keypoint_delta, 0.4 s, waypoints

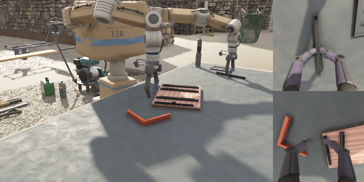R 67 364 1027, 0 100 0, 48 0 88, 33, tips 0 -25 146, 0 24 146. L 602 422 1558, 0 100 1, 72 0 69, 2, tips 0 9 144, 0 -10 145. Base. Camera 1196, 0 33 95, 100 0 0

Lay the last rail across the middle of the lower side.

R500493500498500496503500504t500498500i500502500 L500497500497500497503500504t500472482i500541470 B500500500
